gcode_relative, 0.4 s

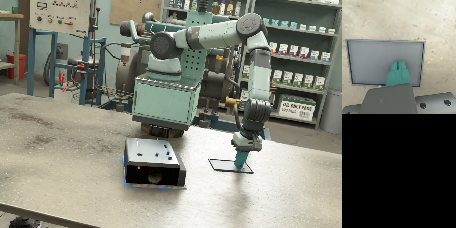R 259 346 18, -18 -11 -98, -51 86 0, 2. Camera 1536 284 501, -95 -16 -26, -20 97 14

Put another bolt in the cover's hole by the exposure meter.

G91 G1 X0.1 Y-2.9 Z8.3 A0.0 B0.0 C7.1 S0.3
